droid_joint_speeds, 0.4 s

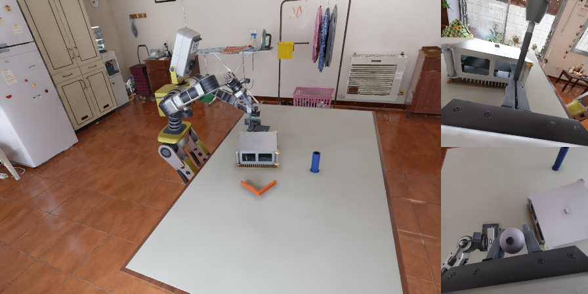R joints 117 7 -102 101 -101 77 -88, 460 55 261, 58 4 -81, 9 -100 1, 35. L joints 37 40 -54 81 -38 58 -98, 450 64 85, 0 -99 -10, -100 0 0, 2. Torso joints 359. Base. Camera 768 -1410 873, -29 80 -52, 95 29 -9

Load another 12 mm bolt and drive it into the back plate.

[0.01, 0.00, 0.01, -0.01, 0.01, 0.01, -0.01, 0.87, 0.00, 0.00, 0.00, 0.00, 0.00, 0.00, 0.00, 0.97, 0.000, 0.000, 0.000, 0.000]
